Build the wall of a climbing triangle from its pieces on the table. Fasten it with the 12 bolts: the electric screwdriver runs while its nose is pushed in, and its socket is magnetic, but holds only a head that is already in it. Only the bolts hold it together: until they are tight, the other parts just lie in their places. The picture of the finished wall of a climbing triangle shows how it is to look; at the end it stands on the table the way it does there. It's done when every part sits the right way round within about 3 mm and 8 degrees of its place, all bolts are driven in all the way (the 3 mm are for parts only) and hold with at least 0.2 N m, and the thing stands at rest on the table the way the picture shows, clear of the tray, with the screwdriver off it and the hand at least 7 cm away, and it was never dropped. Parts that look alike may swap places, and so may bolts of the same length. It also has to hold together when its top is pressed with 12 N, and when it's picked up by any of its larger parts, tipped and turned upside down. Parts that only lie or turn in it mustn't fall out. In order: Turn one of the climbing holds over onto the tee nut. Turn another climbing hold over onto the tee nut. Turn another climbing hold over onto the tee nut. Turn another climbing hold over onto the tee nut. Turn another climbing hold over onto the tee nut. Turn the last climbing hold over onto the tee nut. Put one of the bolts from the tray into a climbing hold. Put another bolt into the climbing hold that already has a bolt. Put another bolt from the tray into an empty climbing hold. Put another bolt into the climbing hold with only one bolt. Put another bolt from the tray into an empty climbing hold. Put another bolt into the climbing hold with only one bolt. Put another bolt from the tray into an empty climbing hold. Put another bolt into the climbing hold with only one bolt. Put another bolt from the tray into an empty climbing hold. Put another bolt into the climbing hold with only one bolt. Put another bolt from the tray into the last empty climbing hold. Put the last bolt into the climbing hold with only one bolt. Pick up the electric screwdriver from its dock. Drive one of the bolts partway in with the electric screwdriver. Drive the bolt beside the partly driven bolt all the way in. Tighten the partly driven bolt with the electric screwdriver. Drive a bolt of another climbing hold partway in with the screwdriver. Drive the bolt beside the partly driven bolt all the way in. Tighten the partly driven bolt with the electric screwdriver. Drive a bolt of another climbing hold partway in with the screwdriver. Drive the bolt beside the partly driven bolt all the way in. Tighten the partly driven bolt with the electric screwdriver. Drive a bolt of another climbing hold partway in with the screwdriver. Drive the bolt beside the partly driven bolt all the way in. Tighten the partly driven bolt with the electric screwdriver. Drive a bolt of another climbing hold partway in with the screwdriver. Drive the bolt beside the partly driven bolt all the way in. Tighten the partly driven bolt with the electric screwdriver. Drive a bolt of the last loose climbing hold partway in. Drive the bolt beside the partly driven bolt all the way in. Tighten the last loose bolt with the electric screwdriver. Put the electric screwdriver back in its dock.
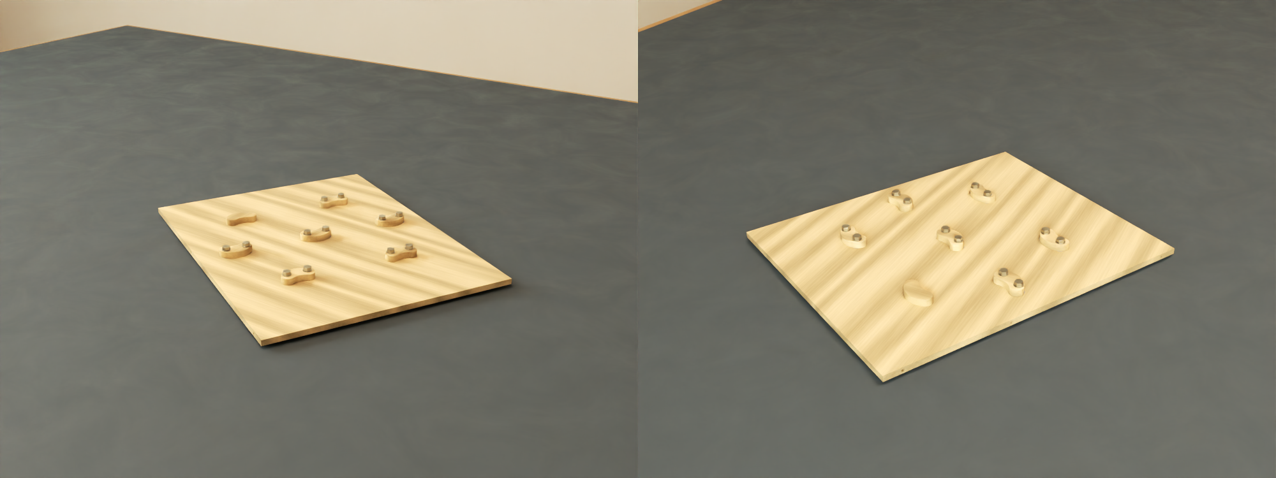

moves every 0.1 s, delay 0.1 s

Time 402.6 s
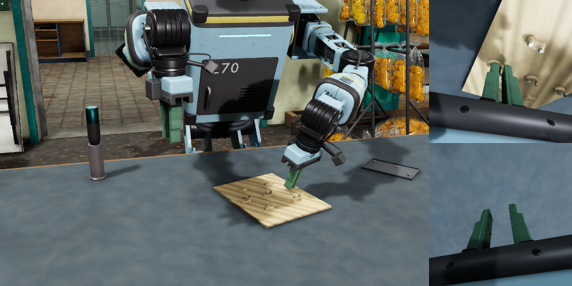C519 R478572465500600499549499413026e454537536 L550623519476594524428499431006e603554571

hold
L500502500
L500502500
hold
hold
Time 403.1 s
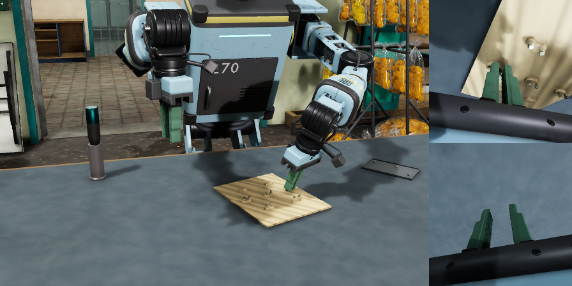C519 R478572465500600499549499413026e454537536 L550625520476594523428499431006e602555571

hold
hold
Le497524508
hold
hold
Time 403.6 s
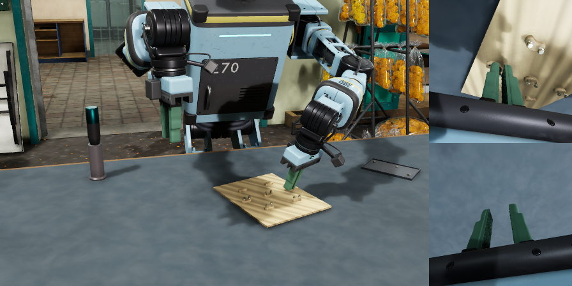C519 R478572465500600499549499413026e454537536 L550624520475594524428498431006e602559572

hold
hold
hold
hold
hold
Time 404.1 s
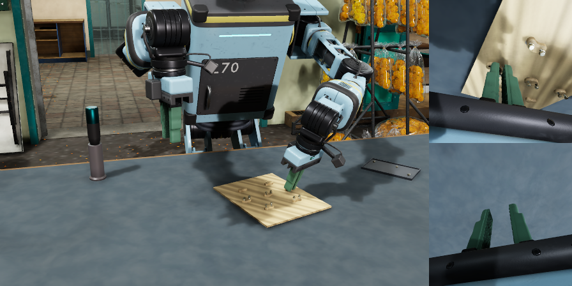C519 R478572465500600499549499413026e454537536 L550625520476594523428499431006e602561573

hold
hold
hold
hold
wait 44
L500500500500500500506
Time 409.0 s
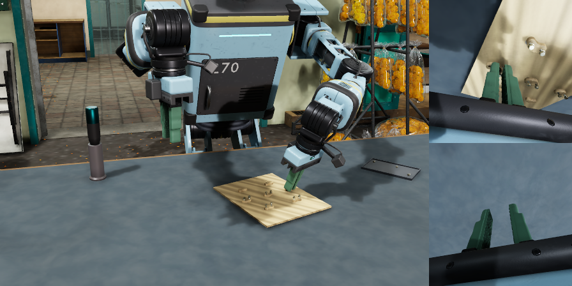C519 R478572465500600499549499413026e454537536 L550625520476594523428499431006e602561573

hold
hold
hold
hold
L500497500
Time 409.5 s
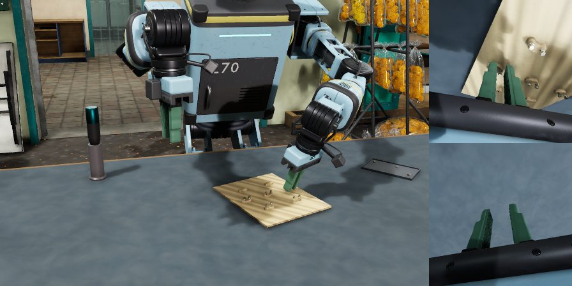C519 R478572465500600499549499413026e454537536 L550625520476594523428499431012e602561573

L500494500
L501490500
L503488501501499499500
L508488504503496497500
L516490508505491494500
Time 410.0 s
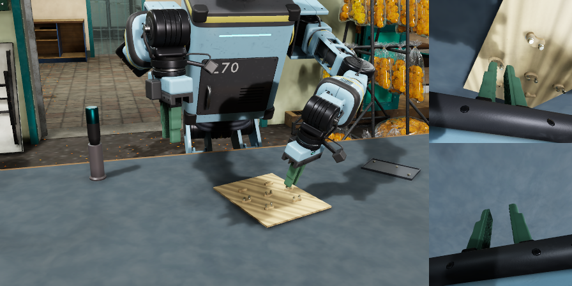C519 R478572465500600499549499413026e454537536 L551621520476594524428499430012e603559573

L528492514508486490500
L537493519511482487500
L541494521512479484500e523492507
L542494522511478483500
L544495523510478481500
